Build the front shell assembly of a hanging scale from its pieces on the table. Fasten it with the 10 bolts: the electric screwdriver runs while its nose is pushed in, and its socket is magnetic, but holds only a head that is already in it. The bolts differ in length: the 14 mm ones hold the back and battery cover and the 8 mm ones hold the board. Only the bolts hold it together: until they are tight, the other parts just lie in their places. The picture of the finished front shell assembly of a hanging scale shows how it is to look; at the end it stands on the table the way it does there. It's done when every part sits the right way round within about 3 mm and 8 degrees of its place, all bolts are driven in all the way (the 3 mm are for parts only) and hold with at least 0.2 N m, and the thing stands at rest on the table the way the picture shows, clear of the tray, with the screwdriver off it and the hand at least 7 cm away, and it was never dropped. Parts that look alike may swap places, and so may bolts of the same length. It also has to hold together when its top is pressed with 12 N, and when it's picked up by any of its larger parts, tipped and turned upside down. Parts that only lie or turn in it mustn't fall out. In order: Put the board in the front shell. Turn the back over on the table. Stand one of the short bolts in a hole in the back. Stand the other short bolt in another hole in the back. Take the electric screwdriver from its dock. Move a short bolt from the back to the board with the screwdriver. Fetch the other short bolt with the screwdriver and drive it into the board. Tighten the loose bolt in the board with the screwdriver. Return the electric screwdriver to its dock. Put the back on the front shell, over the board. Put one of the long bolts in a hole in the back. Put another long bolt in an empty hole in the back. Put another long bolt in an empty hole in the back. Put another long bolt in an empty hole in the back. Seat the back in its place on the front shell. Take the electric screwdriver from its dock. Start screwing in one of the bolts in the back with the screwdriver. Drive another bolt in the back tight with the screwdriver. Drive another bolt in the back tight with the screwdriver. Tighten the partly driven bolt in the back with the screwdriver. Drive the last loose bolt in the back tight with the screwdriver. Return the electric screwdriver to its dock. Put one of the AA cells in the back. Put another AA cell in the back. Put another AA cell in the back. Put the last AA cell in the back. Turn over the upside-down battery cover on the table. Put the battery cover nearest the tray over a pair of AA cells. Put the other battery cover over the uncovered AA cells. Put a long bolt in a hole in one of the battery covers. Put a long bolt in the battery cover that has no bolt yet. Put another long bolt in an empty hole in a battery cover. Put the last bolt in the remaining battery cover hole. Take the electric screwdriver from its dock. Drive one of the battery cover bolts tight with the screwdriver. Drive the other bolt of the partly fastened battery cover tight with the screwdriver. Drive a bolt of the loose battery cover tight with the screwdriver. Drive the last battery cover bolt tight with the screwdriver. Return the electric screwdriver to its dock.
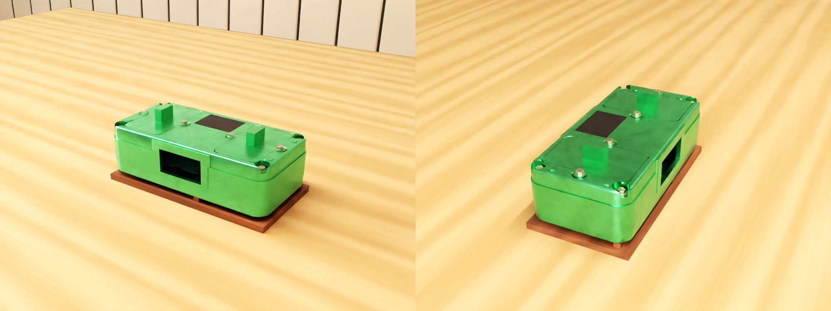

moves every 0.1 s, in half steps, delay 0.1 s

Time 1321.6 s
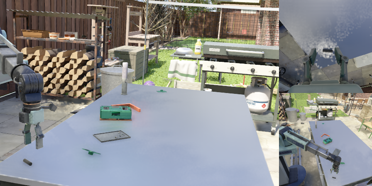C513 R408624542501600499581498441056e393563563

R488502468500516500500
R491502477500510500500
R494502484500506500500
R497500491500504500500
hold
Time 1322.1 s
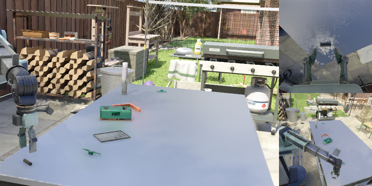C513 R406625536501600499575498434056e391564556

hold
R500500500
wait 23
R500502500
R498508499
R498516496
R496528495
R494538494500498500500
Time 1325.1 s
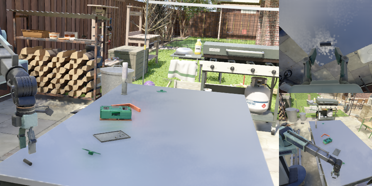C513 R405626535501600499574499433056e391565555

R496542495
R498540496
R498532499
R498524499
R498518499
